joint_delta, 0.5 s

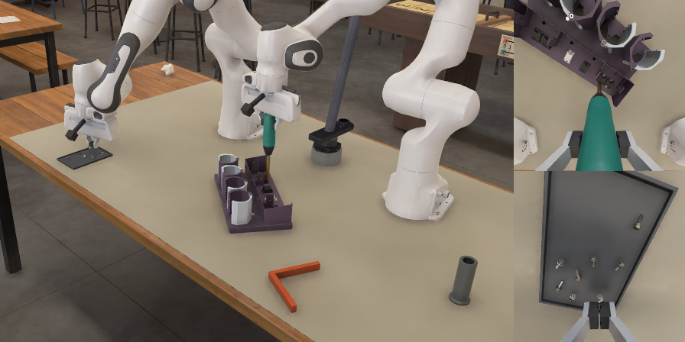R joints 16 35 -33 130 44 26 109, 535 -555 29, 0 0 -100, 31 -95 1, 2. L joints -9 -24 70 148 32 46 35, 283 -5 210, -1 0 -100, 0 -100 0, 36. Camera 1479 1068 888, -65 -61 -46, -70 72 4

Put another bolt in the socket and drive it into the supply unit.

R501501499499498502501498 L501501503505504490499490
